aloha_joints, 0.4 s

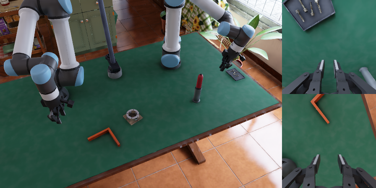R joints -18 -17 126 109 90 -78, 430 -400 962, 1 1 -100, 87 -50 0, 46. L joints -59 0 124 106 89 4, 357 642 868, -14 -28 -95, 89 -46 0, 23. Camera 1264 -282 1825, -66 25 -71, 38 92 -4
[-1.023, -0.001, 2.172, 1.850, 1.548, 0.066, 0.27, -0.316, -0.302, 2.203, 1.902, 1.568, -1.363, 0.54]

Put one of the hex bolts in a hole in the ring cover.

[-1.119, 0.292, 1.865, 1.606, 1.482, 0.138, 0.24, -0.315, -0.301, 2.203, 1.902, 1.570, -1.361, 0.54]
